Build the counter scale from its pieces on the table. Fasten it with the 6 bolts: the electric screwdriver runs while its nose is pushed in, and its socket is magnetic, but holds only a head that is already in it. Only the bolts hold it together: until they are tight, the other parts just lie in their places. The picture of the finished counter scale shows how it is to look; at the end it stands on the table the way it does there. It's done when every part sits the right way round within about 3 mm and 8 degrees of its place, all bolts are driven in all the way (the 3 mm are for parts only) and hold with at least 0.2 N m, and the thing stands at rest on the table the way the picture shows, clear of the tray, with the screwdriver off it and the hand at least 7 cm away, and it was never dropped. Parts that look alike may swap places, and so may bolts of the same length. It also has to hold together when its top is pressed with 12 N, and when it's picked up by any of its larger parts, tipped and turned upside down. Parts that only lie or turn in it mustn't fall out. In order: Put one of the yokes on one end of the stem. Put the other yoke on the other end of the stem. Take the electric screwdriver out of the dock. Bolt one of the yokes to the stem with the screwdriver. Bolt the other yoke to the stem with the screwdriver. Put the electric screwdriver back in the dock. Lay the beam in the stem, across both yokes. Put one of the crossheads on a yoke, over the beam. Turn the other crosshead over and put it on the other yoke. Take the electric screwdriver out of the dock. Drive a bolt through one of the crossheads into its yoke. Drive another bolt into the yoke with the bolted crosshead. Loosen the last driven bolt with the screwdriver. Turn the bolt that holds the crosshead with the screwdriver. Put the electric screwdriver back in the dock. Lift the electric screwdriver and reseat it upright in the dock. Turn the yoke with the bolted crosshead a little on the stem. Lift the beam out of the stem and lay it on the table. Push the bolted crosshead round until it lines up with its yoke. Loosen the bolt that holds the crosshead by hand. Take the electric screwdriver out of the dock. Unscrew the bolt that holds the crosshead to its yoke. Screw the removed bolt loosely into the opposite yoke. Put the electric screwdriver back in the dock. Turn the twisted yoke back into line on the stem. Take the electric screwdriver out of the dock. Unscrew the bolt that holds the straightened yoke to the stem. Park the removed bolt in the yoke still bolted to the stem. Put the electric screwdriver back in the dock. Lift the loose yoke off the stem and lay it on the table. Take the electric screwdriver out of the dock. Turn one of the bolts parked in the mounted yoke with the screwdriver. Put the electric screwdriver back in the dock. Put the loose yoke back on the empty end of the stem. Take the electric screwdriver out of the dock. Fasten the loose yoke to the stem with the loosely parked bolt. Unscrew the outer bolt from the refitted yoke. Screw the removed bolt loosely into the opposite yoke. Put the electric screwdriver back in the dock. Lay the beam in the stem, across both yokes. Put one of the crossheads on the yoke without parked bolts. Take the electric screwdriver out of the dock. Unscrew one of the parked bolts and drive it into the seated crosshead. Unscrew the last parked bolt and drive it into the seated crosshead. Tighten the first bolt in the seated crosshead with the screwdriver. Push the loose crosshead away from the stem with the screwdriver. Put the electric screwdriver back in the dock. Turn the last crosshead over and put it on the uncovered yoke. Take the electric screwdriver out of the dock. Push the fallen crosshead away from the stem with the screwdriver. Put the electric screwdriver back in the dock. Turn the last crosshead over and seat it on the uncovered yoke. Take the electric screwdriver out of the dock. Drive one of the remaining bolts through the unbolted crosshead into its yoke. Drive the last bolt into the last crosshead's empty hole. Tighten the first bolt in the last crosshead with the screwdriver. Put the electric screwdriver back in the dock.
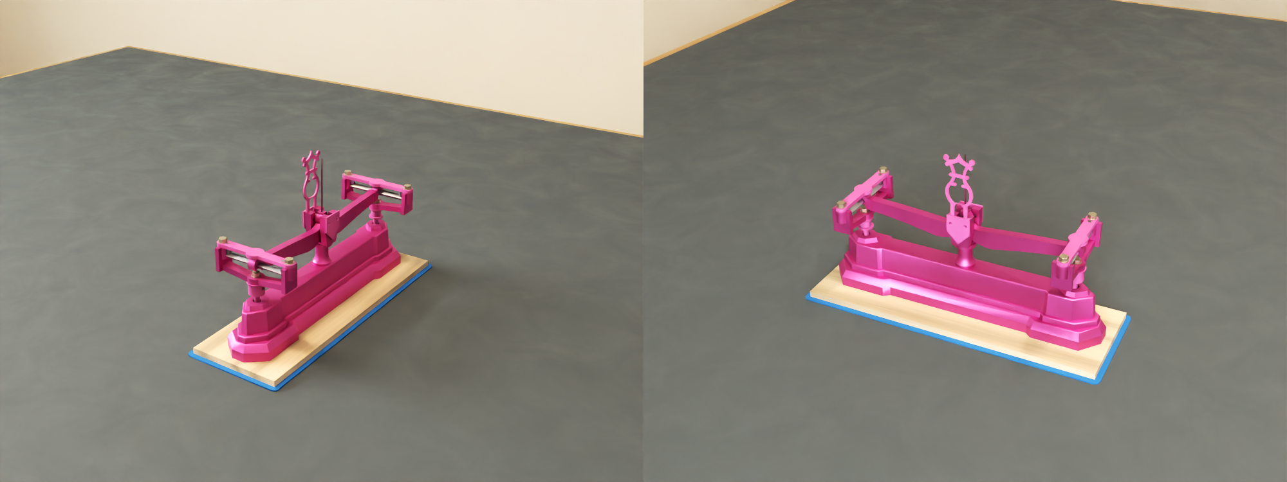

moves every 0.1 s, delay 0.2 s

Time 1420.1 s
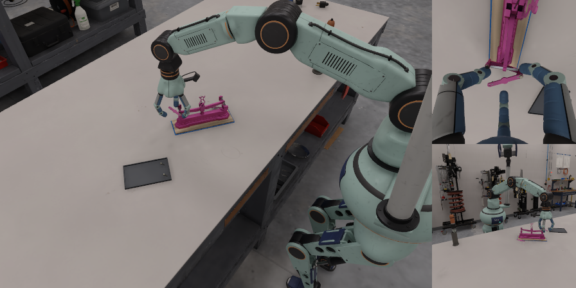C546 R460693469499600500493500400058t500465646i537517647m469517646e537600439

hold
hold
hold
hold
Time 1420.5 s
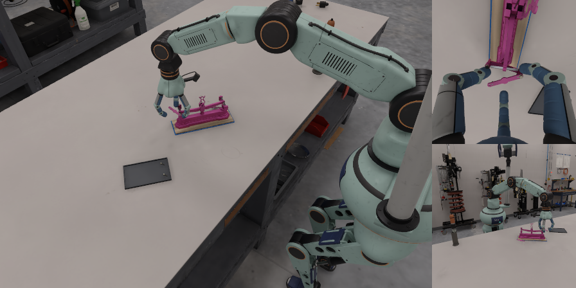C546 R460693469499600500493500400058t500465646i537517647m469517646e537600439

hold
hold
hold
hold
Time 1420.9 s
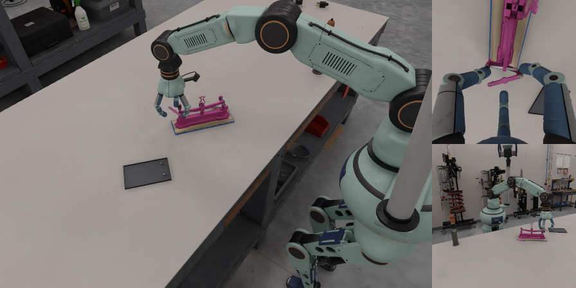C546 R460693469499600500493500400058t500465646i537517647m469517646e537600439

hold
hold
hold
hold
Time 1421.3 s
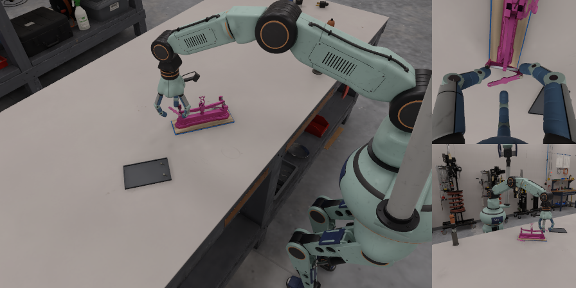C546 R460693469499600500493500400058t500465646i537517647m469517646e537600439

hold
hold
hold
hold
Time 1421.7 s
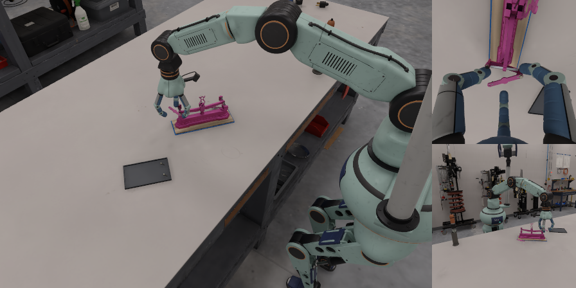C546 R460693469499600500493500400058t500465646i537517647m469517646e537600439

hold
hold
hold
hold
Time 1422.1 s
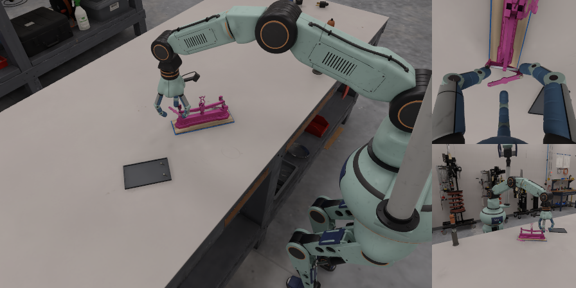C546 R460693469499600500493500400058t500465646i537517647m469517646e537600439

hold
hold
hold
hold
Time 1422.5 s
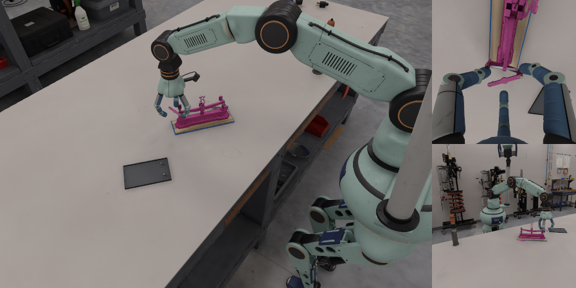C546 R460693469499600500493500400058t500465646i537517647m469517646e537600439

hold
hold
hold
hold
